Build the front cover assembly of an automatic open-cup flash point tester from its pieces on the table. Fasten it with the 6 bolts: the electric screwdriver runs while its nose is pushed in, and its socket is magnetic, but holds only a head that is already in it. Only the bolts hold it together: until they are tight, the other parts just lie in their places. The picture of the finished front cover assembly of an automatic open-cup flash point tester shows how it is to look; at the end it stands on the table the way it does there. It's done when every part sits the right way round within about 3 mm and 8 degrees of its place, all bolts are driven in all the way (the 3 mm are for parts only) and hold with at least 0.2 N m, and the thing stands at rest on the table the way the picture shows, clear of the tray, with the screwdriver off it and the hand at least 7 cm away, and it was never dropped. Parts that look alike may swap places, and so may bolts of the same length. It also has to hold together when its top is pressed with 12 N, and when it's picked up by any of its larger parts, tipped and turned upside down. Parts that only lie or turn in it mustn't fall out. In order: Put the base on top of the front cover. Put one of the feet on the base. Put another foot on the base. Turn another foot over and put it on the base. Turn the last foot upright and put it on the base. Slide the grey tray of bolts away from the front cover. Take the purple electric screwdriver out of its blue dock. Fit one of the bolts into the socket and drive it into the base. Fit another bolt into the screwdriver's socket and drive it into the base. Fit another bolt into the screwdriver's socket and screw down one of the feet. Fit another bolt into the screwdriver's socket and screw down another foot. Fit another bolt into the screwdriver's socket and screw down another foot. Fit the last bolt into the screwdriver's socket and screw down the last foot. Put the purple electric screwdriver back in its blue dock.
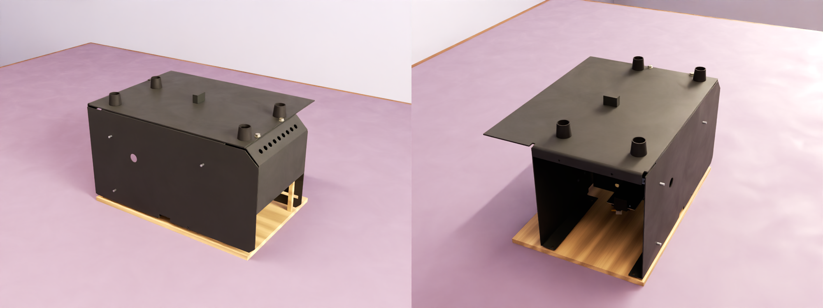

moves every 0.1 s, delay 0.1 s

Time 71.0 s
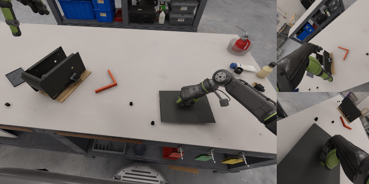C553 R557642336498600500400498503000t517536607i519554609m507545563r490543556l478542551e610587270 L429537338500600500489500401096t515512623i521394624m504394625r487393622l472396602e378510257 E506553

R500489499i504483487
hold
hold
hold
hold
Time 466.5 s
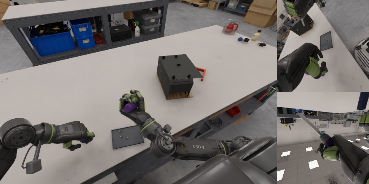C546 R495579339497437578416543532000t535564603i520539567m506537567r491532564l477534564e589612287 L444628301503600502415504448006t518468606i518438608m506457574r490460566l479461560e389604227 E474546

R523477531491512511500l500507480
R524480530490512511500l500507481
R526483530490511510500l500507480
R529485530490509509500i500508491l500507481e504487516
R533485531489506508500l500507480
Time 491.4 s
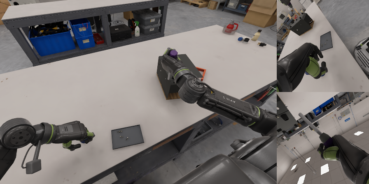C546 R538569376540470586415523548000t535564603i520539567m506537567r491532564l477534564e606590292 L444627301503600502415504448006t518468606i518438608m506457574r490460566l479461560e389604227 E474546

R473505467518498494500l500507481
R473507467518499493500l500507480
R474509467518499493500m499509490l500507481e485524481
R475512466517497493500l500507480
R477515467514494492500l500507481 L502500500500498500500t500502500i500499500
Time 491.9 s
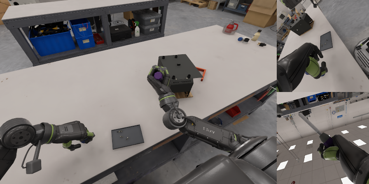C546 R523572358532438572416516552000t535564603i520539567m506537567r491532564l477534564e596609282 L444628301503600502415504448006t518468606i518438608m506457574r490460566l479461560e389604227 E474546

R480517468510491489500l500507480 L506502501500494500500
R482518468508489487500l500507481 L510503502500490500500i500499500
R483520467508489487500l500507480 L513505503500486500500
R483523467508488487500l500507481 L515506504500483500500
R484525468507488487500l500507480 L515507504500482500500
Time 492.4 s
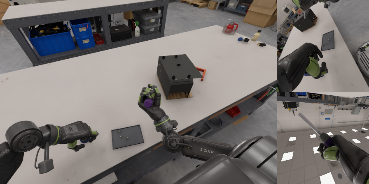C546 R509583337503420560412526539000t535564603i520539566m505537567r491532564l477534564e600606276 L449630303503600502425504434008t518470606i518437608m506456574r490460566l479461560e392608227 E474546

R486526468507488487500l500507481 L515506504501483500500
R487528469507488487500l500507480 L515506505501483500500
R489528470508489487500l500507481 L515506505500483500500
R490527471508489487500l500507480 L515505504500483501500
R492526472507488487500r498510487l500507481 L516505504500482501500
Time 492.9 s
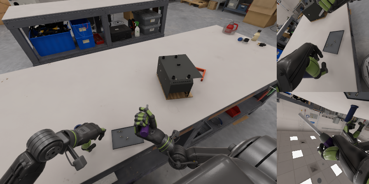C546 R500599319472416546413543524000t535564603i520539566m505537567r491532564l477534564e604602278 L457634306503600503451504413008t518470606i518437608m506456574r490460566l479461560e402615229 E474546

R494524473507488487500l500507480 L516505504500482500500
R496524472508489486500l500507481 L515505504501483500500
R498524470508490486500l500507480 L514506504501483500500
R500524470508490486500l500507482 L514507505500483500500
R501524470508491485500l500507480 L515507505500483500500
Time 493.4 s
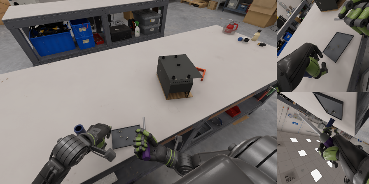C546 R497614302443422526422561514000t535564603i520539566m505537567r491532564l477534564e607597281 L466637309502600503483504402008t518470606i518437608m506456574r490460566l479461560e417623231 E474546

R504524471508491485500i501508491l500507482 L515506505500483501500
R508522471508491485500l500507480 L515506504500482501500
R510520473509492485500l501507482 L515506504500482500500
R511518474509492485500l500507480 L514506504500483500500
R512518475508491485500l500507482 L514506505500483500500
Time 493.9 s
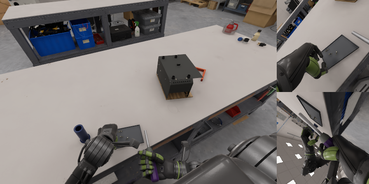C546 R500627286421438504439578514000t535564603i520539567m505537567r491532564l477534564e611590282 L474641311500600503516503401008t518470606i518437608m506456574r490460566l479461560e433627234 E474546

R513518475508491485500l500507480 L515505505500483500500e525501511
R511515479508493487500l500507482 L513504505501486500500e517498513
R508511483506494490500l500507480 L509503504501489501500e511497512
R504507489503496493500l500507482 L505502502500493500500
Rm500509491l500507480 L501500501500497500500
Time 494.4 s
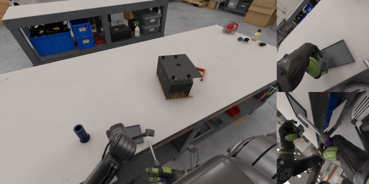C546 R505636274411457487456588517000t535564603i520539567m505537567r491532564l477534564e613584282 L480643314499600504541504409008t518470606i518437608m506456574r490460566l479461560e441626238 E474546

R499499499501500498500l500507482
Rl500507480
Rl500507482
Rl500507480
Rl501507482
Rr499511487l500507480
Rl500507482
Ri500508491m500508490l500506480
Rl500507482
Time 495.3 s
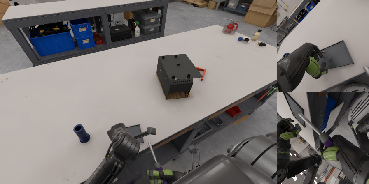C546 R506637273409460485458589518000t535564603i520539567m505537567r491532564l477534564e614583282 L481644314499600504543504410008t518470606i518437608m506456574r490460566l479461560e442626239 E474546

Rl500507480
Rl500507482
Rl500507480
Rl501507482
Rl500507480
Rl500507482
Rl500506480
Rl500507482
Rl500507480
Rl500507482
Rm499508490l500507480
Rl501507482
Rl500507480
Ri501507490l500507482
Rl500506480
Rl500507482
Rl500507480
Rl501507482
Rl500507480
Rl500507482
Rl500506480
Rl500507482
Rl500507480
Rl500507482
Rl500507480
Rl501507482
Rl500507480
Ri501508491l500507482
Rl500506480
Rl500507482
Rl500507480 L500502501500499500500e499498504
Rr498510487l501507482 L503507504499496500500e499496509
Rl500507480 L504510506499494500500e500495512
Rm500509490l500507482 L504510505500495500500e500496509
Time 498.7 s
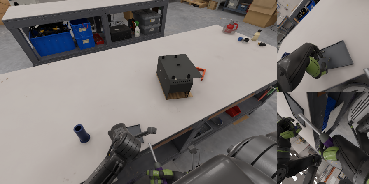C546 R506637273409460485458589518000t535564603i520539566m505537567r491532564l477534564e614584282 L482646315498600503547503412008t518470606i518437608m506456574r490460566l479461560e442625242 E474546

Rl500506480 L502509503500496500500e499497506
R499499500l500507482 L501508501
Rl500507480 L500506500e496499503
Rl500507482 L499503500
Rl500507480
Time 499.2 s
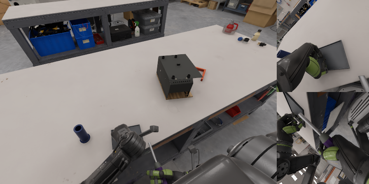C546 R506637273409460485458589518000t535564603i520539566m506537567r491532564l477534564e614584282 L483650316498600503551503414008t518470606i518437608m506456574r490460566l479461560e441624244 E474546

Rl501507482
Rl500507480
Rl500507482
Rl500506480 L499500499
Rl500507482 L499501499
Ri500508491l500507480 L499502500
Rl501507482 L499503500
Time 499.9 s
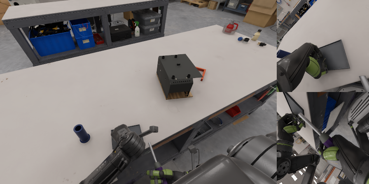C546 R506637273409460485458589518000t535564603i520539567m506537567r491532564l477534564e614583282 L483651317498600503551503414008t517470606i518437608m506456574r490460566l479461560e441624244 E474546

Rl500507480 Lt500499500i500501500
Rl500507482 Lt500497499i500503498m500500499r500500499l500500499
Rl500506480 Lt501495498i501505497m500500497r500500497l500500497
Rl500507482 Lt501494498i501506497l501500497
Rl500507480 Lt501495499i501504499m500500497r500500497
Rl501507482 L499502500i500503500m500500497r500500497l501499497
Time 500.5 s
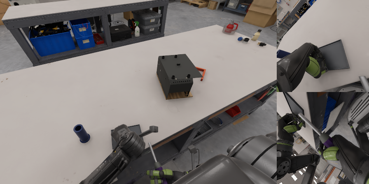C546 R506637273409460485458589518000t535564603i520539567m506537567r491532564l477534564e614583282 L483651317499600502551503414000t518465604i519442605m506456571r490460563l479461557e441624244 E474546

Rr499511488l500507480 Lt500498500i500501501m500500497
Rl500507482 Lt500497499i500502500m500500497r500500497l500500498
Rl500506480 Lt500498500i500501500m500500497r500500497l500500498
Rl500507482 Lt500496499i500503499m500500497l500500498
Rl500507480 L499502499i500503500m500500497r500499497l500499498
